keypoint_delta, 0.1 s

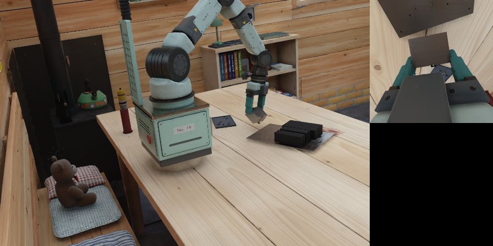R 243 536 1622, -19 98 -4, -71 -17 -68, 72. Camera 622, -4 33 94, 99 11 0

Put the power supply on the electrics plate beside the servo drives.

R479491476545496457563505466
